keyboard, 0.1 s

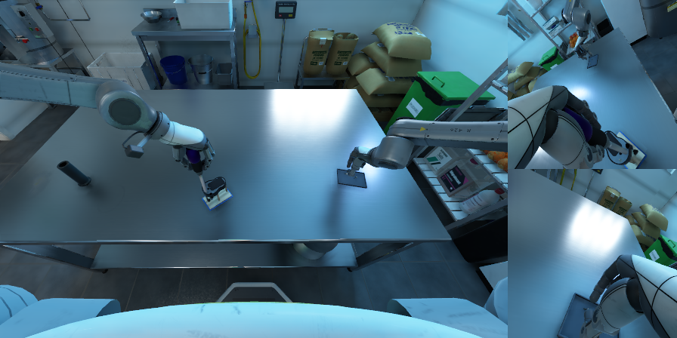R 382 600 462, -12 99 -2, 29 5 95, 4, tips 17 36 122, 19 65 124, 7 47 80, -11 43 72. L -166 426 343, -9 100 0, -94 -8 -34, 20, tips 16 -33 133, 26 -70 135, 7 -68 134, -12 -46 60. Base. Head 0 52. Camera 658, 0 79 61, 100 0 0

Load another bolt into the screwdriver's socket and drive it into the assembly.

R> d6 f2 w3 i1 q3 l1 L> x15
